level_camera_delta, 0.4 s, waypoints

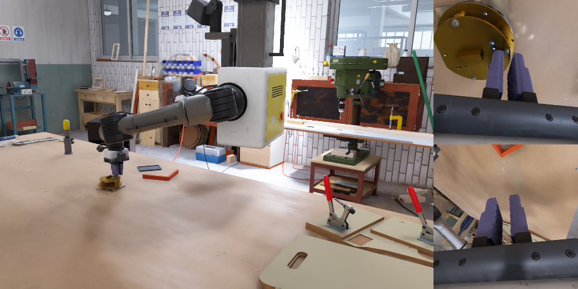R -178 292 1918, -17 80 -57, 62 54 57, 14. L -432 492 1603, 0 100 0, 66 0 75, 10. Base. Camera 557, 0 22 98, 100 -1 0

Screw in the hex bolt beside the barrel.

R500500500501500500500 L502500507500427500501
